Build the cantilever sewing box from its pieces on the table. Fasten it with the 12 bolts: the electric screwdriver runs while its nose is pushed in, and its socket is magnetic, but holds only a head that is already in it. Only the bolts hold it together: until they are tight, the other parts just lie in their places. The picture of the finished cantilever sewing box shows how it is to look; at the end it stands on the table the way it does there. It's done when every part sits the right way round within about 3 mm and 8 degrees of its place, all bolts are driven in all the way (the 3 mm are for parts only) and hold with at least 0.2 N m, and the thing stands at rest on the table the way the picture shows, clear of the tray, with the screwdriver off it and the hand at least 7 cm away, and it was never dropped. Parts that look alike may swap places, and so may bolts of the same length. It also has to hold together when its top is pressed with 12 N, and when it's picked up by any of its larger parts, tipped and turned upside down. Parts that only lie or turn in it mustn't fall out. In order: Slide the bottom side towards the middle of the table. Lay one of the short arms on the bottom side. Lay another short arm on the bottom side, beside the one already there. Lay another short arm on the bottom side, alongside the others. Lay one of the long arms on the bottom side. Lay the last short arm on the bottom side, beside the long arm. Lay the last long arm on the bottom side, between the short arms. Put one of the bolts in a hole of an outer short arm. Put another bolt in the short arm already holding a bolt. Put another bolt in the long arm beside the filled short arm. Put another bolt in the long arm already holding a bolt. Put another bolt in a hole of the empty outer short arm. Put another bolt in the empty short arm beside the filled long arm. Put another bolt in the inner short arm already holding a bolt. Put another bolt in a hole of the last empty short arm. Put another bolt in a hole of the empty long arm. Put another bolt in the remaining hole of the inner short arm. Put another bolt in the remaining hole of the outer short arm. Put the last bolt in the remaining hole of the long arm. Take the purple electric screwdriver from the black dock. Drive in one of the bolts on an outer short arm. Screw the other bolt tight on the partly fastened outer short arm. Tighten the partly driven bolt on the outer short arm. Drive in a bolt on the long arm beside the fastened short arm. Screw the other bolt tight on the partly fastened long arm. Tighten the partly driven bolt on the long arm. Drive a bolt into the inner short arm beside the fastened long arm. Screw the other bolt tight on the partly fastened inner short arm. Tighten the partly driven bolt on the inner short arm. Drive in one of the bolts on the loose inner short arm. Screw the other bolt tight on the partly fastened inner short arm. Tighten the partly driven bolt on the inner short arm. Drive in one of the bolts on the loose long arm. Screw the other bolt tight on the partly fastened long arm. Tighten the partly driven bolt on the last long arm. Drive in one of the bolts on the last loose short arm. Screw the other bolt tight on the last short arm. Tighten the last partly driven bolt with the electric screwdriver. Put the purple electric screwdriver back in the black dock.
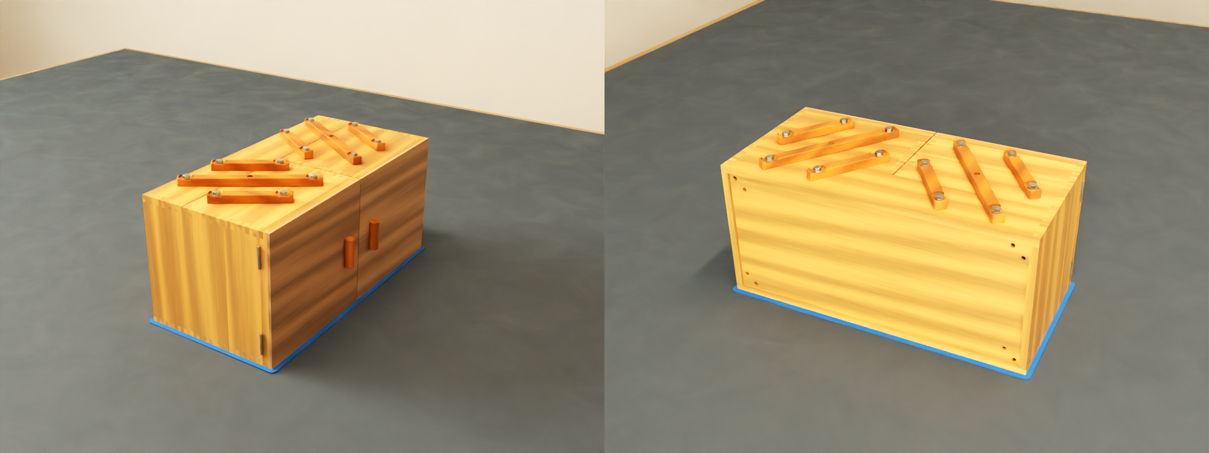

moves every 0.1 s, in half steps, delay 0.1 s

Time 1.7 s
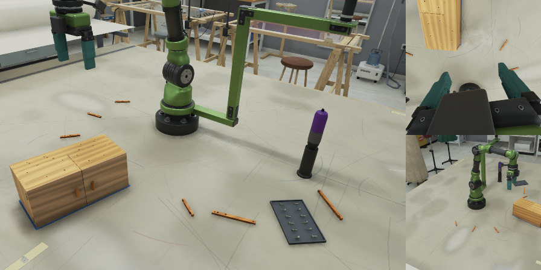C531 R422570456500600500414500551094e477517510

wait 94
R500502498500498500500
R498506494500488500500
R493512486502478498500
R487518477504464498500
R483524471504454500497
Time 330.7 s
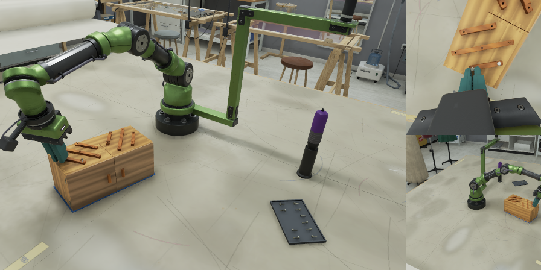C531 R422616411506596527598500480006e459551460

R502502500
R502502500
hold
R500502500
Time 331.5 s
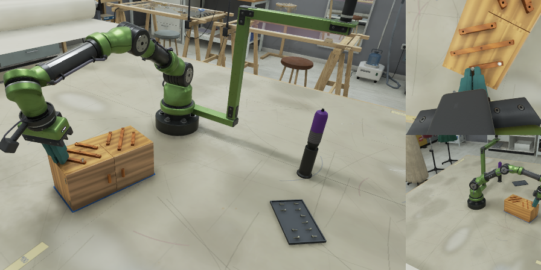C531 R422617411506596527598500479006e459551460

hold
hold
R500500500
hold
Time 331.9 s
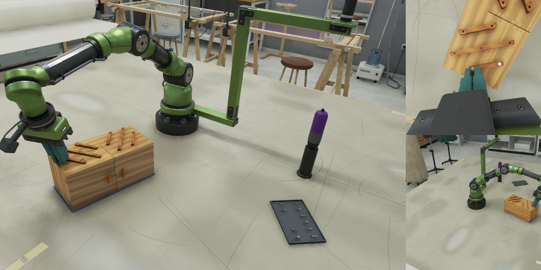C531 R422617411506596527598500479006e459551460

R500498500
R498498500
hold
hold
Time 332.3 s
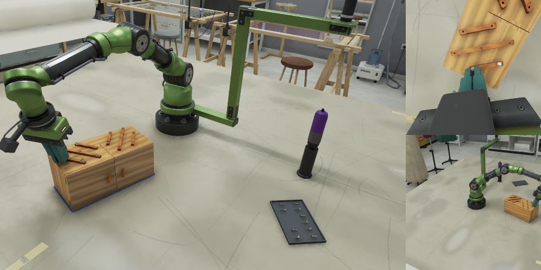C531 R422617411506596527598500480006e459551460

hold
hold
R500502500
hold
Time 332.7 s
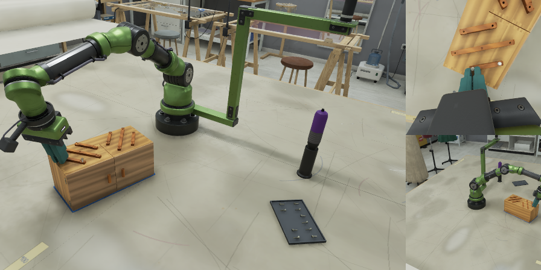C531 R422617411506596527598500479006e459551460

R498502500
R498502500
hold
hold
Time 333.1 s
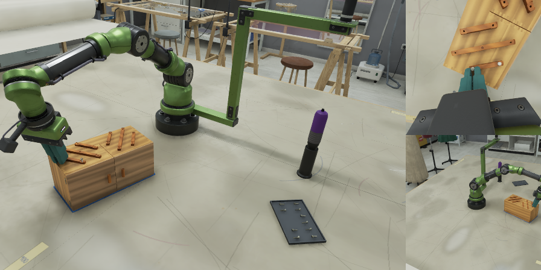C531 R421617411506596527598500479006e459552460

hold
hold
hold
R500502500500500500514
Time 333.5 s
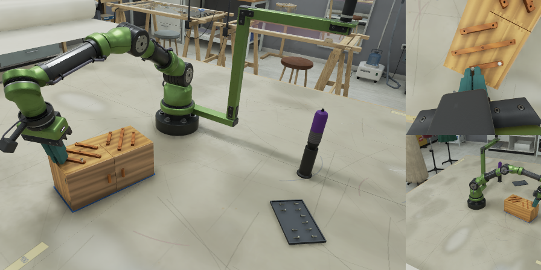C531 R421617411506596527598500479006e459552460

R500502502500500500506
hold
hold
hold
hold
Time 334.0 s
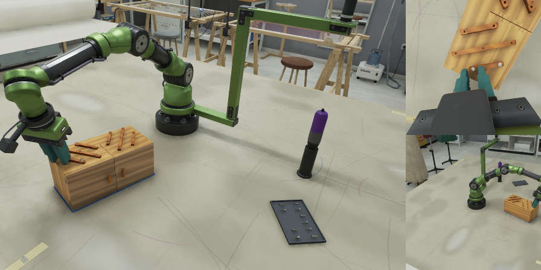C531 R421617411506596527598500479018e459552460

hold
hold
hold
hold
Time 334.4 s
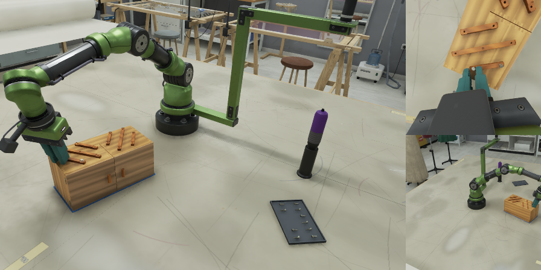C531 R421617411506596527598500479012e459551461

hold
hold
hold
hold
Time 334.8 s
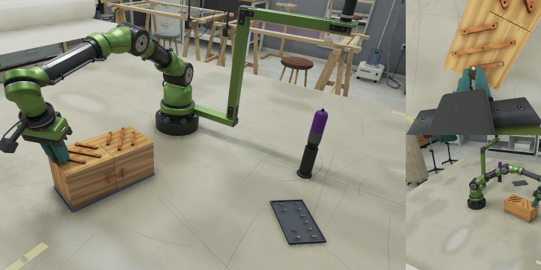C531 R421617411506596527598500479012e459551461

hold
hold
hold
hold
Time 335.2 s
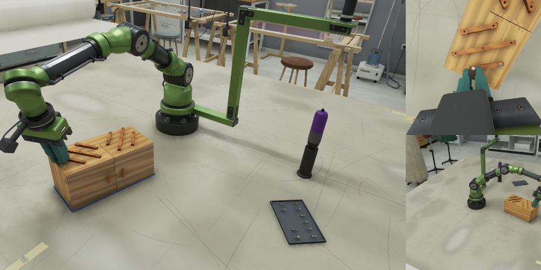C531 R421617411506596527598500479012e459551461

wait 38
R502494498
R502476492
R507458484498496500500
R525446475492488502500
R549450474488482503504
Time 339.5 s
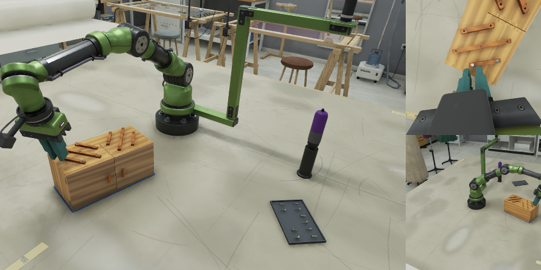C531 R422612409506596527598499480012e459552460

R569474480482476503500e540438534
R582498490480472501500
R588508496478470499500
R588512498478470499500
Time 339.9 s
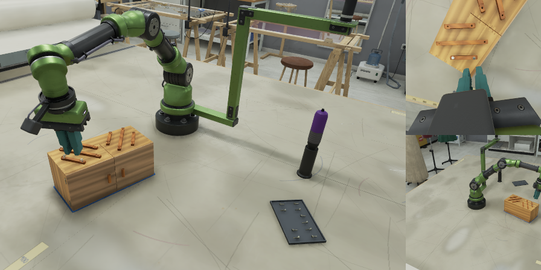C531 R435606405501599516600500497016e467540466

R590514497480470497500
R588514498480470497500
R586512496480470495500
R584512494480470493500
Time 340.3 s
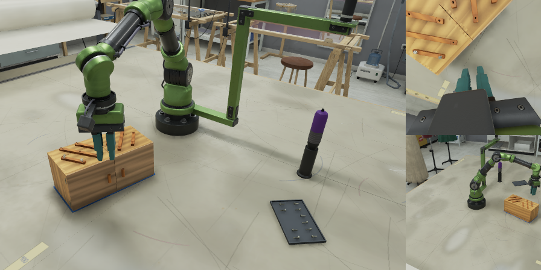C531 R454609405500600500598500520016e475530476

R584514494480470493500
R588516498480472493504
R592514497482472491500
R592514497481470489500
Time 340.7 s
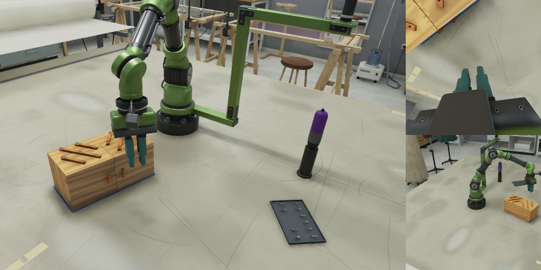C531 R473612404506599486591500540016e479525483

R586514498481470489500
R580514498483470487500
R580514500483470487500
R580514504483470487500
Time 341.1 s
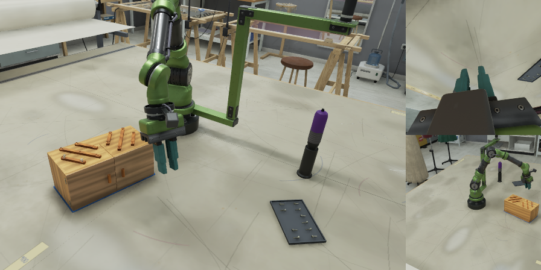C531 R492615403518595475580500560020e480524486

R583514508485470485500
R581516508485470483500
R582518506485470483500e477512481
R584518502487470483504
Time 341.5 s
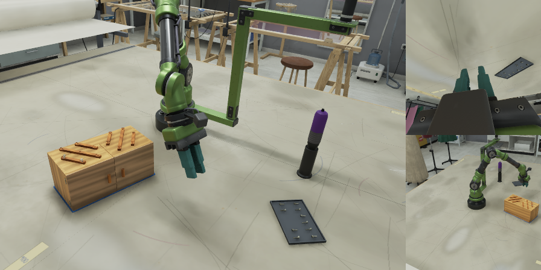C531 R509618404534589470565500576020e479524485

R586518500489470483500
R586516498489470481500
R584512500491472480500
R582512500491472480500
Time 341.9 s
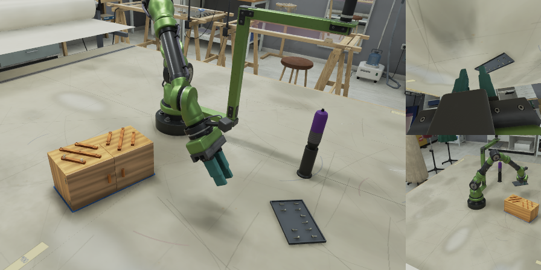C531 R527622404552581472547500588024e474529478

R582512500493470478500
R580514498493470478500
R580514496495470478500e481566441
R580516496495470478500
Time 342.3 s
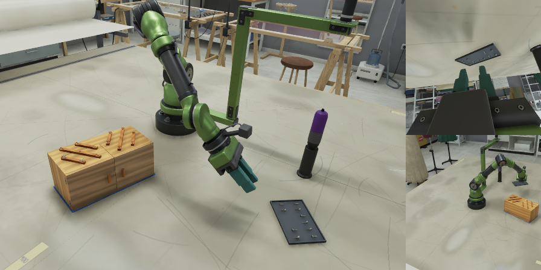C531 R545625404568571481527500596024e469539467

R578518496497470478500
R580518496497470478500
R582518498499472480500
R584522500501472480505
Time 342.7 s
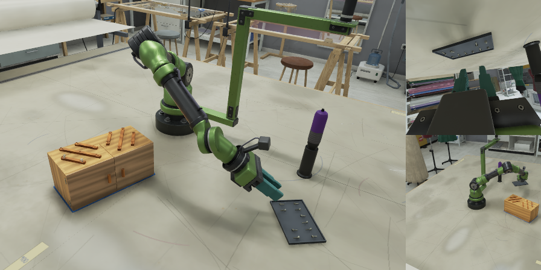C531 R562629403581559497504500600024e470555454

R580532500501474480500
R564542499501478484500
R538544498501488490500
R514536497500496496500
